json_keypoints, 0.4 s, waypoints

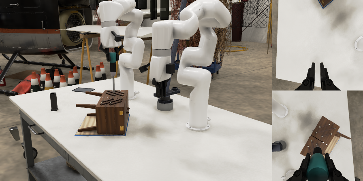R 369 6 370, 3 22 -97, 99 -13 0, 36. L 393 425 281, 1 0 -100, -96 -27 -1, 12. Camera 1191 1366 635, -56 -78 -27, -81 58 -2
{"right": {"points": [365.7, -20.9, 486.6, 341.4, 9.2, 369.5, 397.3, 2.0, 369.6]}, "left": {"points": [392.7, 424.7, 401.1, 377.9, 420.9, 281.0, 408.9, 429.6, 281.2]}}

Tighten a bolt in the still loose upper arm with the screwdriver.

{"right": {"points": [395.0, 21.0, 491.0, 374.7, 49.9, 373.9, 421.3, 43.8, 373.8]}, "left": {"points": [392.6, 424.5, 401.1, 377.8, 420.6, 281.0, 408.8, 429.4, 281.2]}}
